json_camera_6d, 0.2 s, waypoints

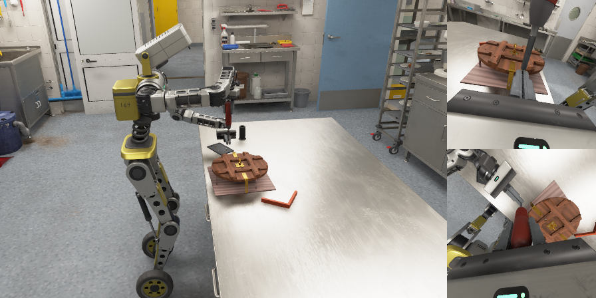R 26 -199 1928, 1 91 42, 92 16 -36, 31. L 27 -38 2015, 11 52 -85, -99 5 -10, 2. Base. Camera 926, -1 -91 -42
{"right": {"position": [0.026, -0.199, 1.928], "rotation": [0.398, -0.393, 0.829, 0.918, 0.159, -0.365], "gripper": 0.031}, "left": {"position": [0.027, -0.038, 2.015], "rotation": [0.006, -0.855, -0.519, -0.994, 0.053, -0.100], "gripper": 0.002}, "base": [0.000, 0.000, 0.000]}

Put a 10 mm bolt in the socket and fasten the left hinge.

{"right": {"position": [0.025, -0.195, 1.930], "rotation": [0.397, -0.395, 0.828, 0.917, 0.157, -0.366], "gripper": 0.000}, "left": {"position": [0.027, -0.040, 2.013], "rotation": [0.003, -0.859, -0.511, -0.994, 0.055, -0.098], "gripper": 0.000}, "base": [0.000, 0.000, 0.000]}
